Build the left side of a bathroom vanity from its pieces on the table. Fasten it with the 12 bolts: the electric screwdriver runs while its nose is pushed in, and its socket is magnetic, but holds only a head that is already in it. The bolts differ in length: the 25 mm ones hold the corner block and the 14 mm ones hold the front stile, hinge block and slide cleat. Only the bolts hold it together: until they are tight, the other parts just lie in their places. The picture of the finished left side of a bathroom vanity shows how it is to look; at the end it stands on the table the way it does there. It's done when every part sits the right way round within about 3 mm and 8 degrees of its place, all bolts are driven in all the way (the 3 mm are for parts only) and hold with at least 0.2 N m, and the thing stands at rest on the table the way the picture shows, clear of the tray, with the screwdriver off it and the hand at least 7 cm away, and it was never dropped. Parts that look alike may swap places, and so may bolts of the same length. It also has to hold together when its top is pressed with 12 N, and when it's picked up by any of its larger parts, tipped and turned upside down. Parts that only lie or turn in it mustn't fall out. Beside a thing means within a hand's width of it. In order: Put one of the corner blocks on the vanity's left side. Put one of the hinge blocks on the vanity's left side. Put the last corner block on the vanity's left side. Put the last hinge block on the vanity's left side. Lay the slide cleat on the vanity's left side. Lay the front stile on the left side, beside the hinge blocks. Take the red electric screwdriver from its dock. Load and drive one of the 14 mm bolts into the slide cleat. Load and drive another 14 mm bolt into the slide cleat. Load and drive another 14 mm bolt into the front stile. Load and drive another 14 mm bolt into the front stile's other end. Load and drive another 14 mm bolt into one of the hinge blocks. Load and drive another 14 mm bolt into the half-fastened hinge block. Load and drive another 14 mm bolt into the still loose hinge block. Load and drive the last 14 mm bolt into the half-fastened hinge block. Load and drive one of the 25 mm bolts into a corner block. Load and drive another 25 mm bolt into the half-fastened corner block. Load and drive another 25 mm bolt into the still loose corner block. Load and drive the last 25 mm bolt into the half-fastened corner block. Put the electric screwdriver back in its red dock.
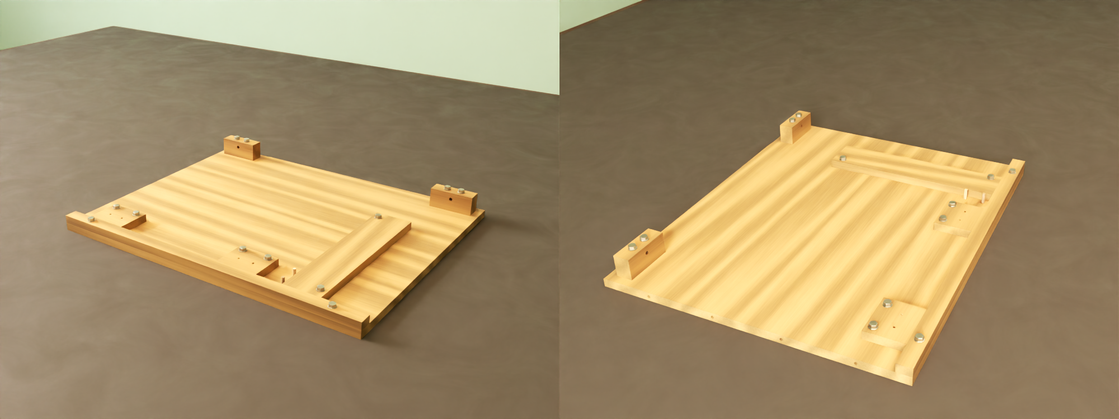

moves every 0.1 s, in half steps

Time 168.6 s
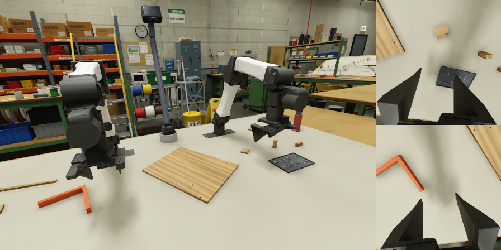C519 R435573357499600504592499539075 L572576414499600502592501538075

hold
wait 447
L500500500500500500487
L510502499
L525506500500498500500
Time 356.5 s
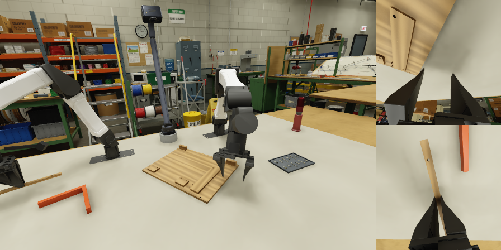C519 R363586365502600502566500425010 L534589367481592465593505463062

R611510448500444500500 L613486471473464515500
R614508458501444497500 L616484476473466513500
R619508465501444497500 L621482485473466513500
R620510475500446500500 L624480492472466511500
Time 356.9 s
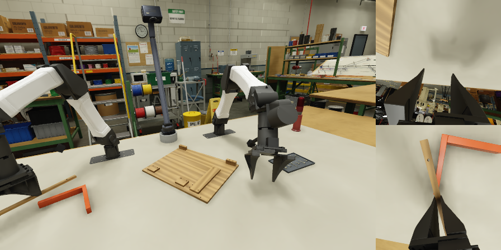C519 R385587356502600503588499453010 L557587362484582446598509484062

R621510483500446500500 L621480504472468511500
R622510493500446500500 L619478509472470510500
R621508502502446499500 L614478514471470508500
R620510511502446499500 L614476525472470505500
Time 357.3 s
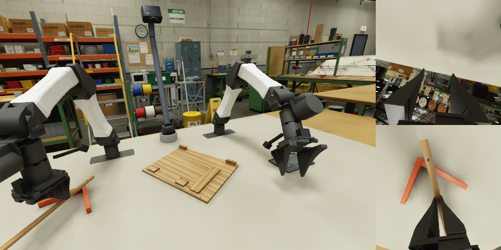C519 R408589353501600503599499487010 L580584363493570429599513503062

R618510520500444500500 L611476537472472505500
R614510527500446500500 L609472542472474505500
R613510534502446499500 L606470547472474503500
R608510540500446500500 L605468556473474501500
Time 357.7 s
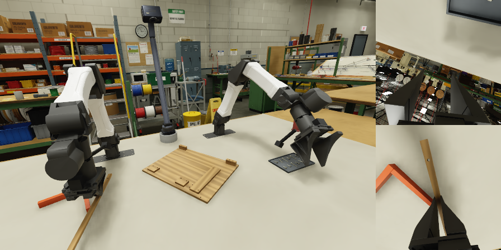C519 R430590358501600504597499523010 L601580371505557418597517518062

R606512545500446500500 L602468565474474498500
R604512552500446500500 L598466573473474496500
R598512560503446501500 L591466577473476496500
R594510568503448501500 L586466581473478496500
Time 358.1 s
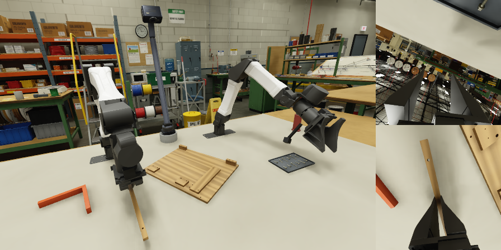C519 R447592365500600503586498551010 L618575382519544412593519530062

R589510571501448502500 L580466587475478494500
R581508572500452500500 L572466594476478491500
R568506564500460500500 L560466596475478489500
R548506549500470500500 L553464602477478489500
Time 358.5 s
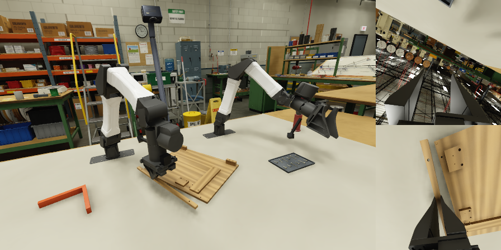C519 R465593380499600504563498578010 L634569401536527411588520542062

R532504532500480500500 L546464607478478486500
R516502516 L539464611478478486500
L529466613480480485500
L520468616482480483500
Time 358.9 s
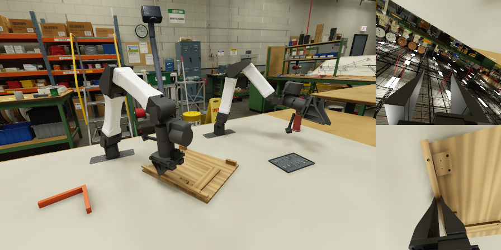C519 R469594384499600504556498583010 L643563422551511415583519552062

L511468616483480480500
L502468620487480479500
L496470620491480480500
L494478620499478479500
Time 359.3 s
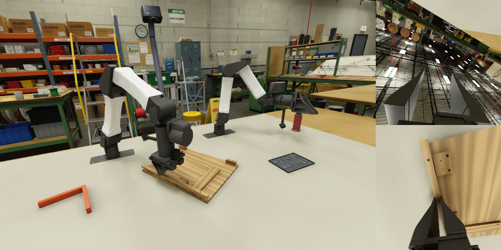C519 R469594384498600504556498583010 L644557445563497422577513562062

L494488620508474480500
L494500620517472482500
L494508620522470484500
L494512622527468487500
